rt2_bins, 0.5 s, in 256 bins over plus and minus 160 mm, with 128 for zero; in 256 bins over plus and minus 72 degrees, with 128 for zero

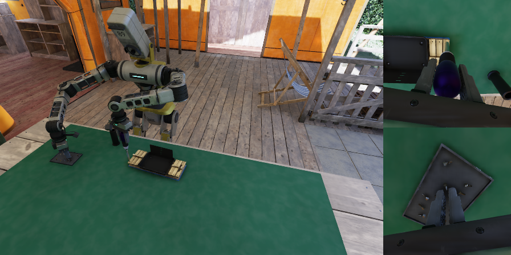R 514 -292 24, 0 0 -100, 63 78 0, 7. L 452 80 195, 0 0 -100, -22 -98 0, 35. Base. Camera 1111 638 852, -78 -23 -59, -30 95 2

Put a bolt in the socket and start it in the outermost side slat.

0 126 129 121 128 128 128 235 128 129 125 128 128 128 255 128 128 128
